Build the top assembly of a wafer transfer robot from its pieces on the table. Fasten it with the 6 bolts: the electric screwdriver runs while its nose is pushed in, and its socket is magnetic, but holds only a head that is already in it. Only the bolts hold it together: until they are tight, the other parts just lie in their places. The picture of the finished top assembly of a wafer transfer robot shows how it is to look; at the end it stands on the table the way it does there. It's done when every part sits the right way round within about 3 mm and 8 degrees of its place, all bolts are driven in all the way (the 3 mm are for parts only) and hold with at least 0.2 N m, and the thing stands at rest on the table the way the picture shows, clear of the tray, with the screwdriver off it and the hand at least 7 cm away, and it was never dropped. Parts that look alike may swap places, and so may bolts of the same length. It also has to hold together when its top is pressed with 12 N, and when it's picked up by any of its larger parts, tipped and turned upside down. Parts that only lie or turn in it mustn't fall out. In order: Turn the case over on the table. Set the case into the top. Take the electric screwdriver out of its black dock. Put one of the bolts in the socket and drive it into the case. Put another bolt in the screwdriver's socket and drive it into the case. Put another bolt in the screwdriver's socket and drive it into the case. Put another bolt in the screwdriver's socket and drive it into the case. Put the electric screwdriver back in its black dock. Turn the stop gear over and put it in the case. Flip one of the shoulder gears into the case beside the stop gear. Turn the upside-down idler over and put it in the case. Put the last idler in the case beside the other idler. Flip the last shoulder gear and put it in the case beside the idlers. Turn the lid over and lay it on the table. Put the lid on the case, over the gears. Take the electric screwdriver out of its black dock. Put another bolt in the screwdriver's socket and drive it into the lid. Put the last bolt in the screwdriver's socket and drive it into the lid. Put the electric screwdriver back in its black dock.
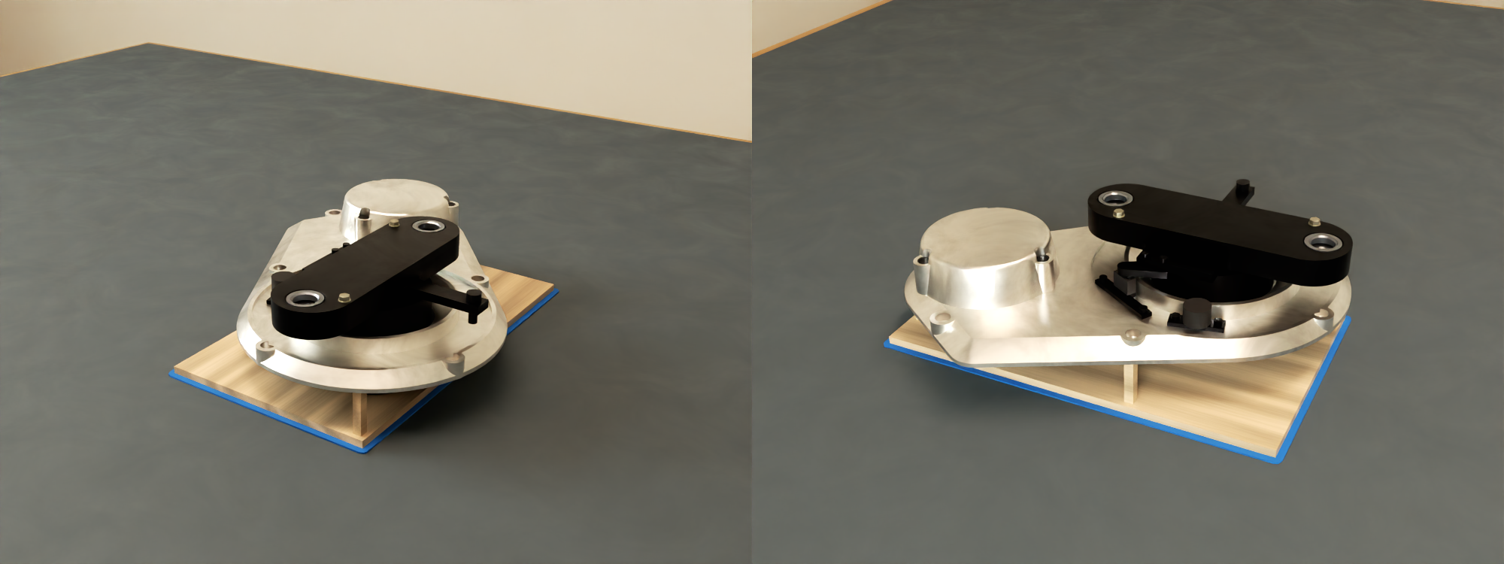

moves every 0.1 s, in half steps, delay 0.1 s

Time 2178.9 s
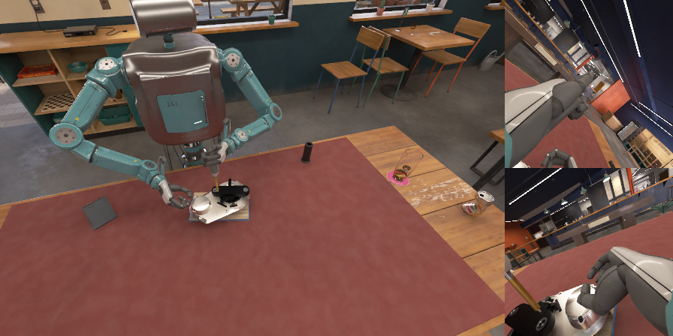C545 R442685390591541502504496400005t518533607i518561608m507544574e339629415 L452636398408487464463509592000t566405580i522458576m505458575e523657498

hold
hold
hold
hold
hold
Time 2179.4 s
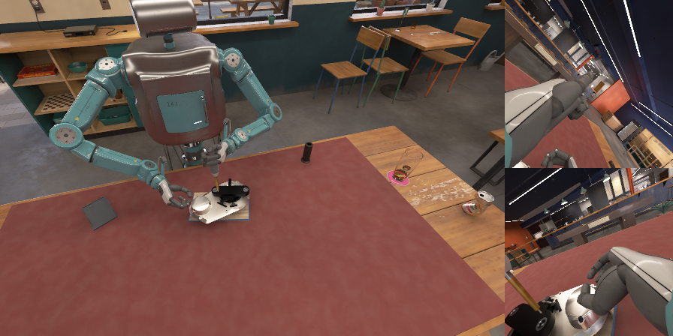C545 R442685390591541502504496400005t518533607i518561608m507544574e339629415 L452636398408487464463509592000t566405580i522458576m505458575e523657498

hold
hold
hold
hold
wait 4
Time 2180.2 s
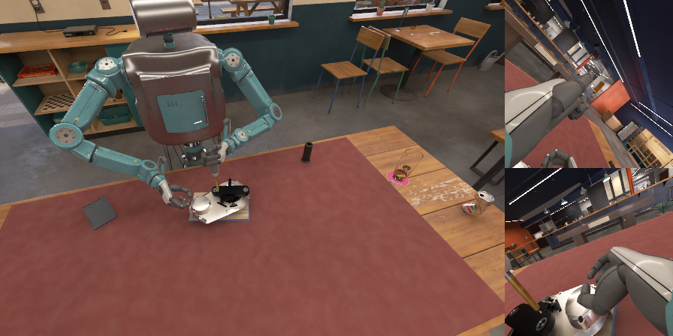C545 R442685390591541502504496400005t518533607i518561608m507544574e339629415 L452636398408487464463509592000t566405580i522458576m505458575e523657498

hold
hold
hold
hold
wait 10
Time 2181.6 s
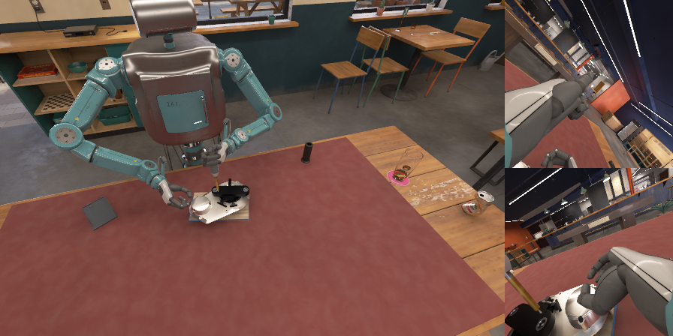C545 R442685390591541502504496400005t518533607i518561608m507544574e339629415 L452636398408487464463509592000t566405580i522458576m505458575e523657498

hold
hold
hold
hold
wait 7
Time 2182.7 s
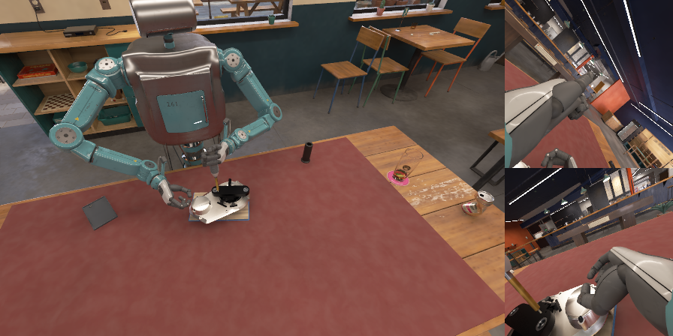C545 R442685390591541502504496400005t518533607i518561608m507544574e339629415 L452636398408487464463509592000t566405580i522458576m505458575e523657498

hold
hold
hold
hold
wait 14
